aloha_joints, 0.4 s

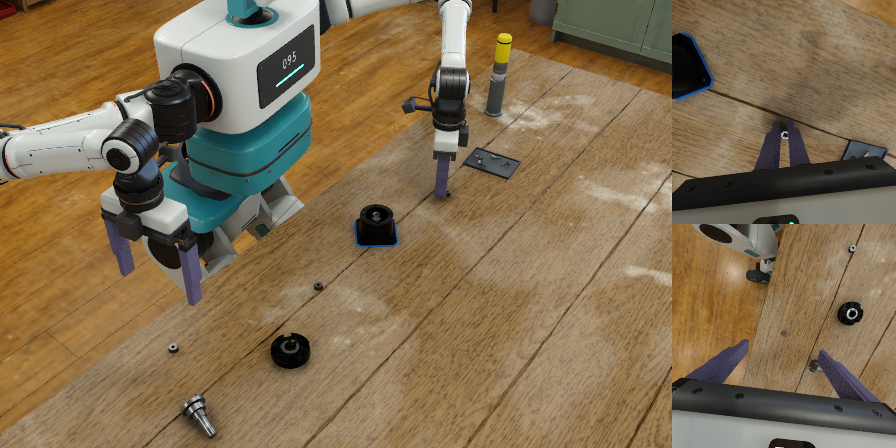R joints 85 120 -63 130 -73 106 -78, 193 -475 168, 0 0 -100, 100 1 0, 128. L joints 106 38 -118 110 -84 69 -93, 424 165 16, 0 0 -100, -34 94 0, 13. Torso joints 254. Base. Camera 850 -1059 982, -38 67 -64, 87 49 0
[1.849, 0.665, -2.055, 1.915, -1.458, 1.204, -1.619, 0.10, 1.484, 2.103, -1.092, 2.268, -1.269, 1.850, -1.358, 1.00, 0.254, 0.000, 0.000, 0.000]

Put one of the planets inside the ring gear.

[1.870, 0.672, -2.040, 1.920, -1.437, 1.227, -1.616, 0.07, 1.484, 2.104, -1.092, 2.269, -1.270, 1.849, -1.359, 1.00, 0.254, 0.000, 0.000, 0.000]
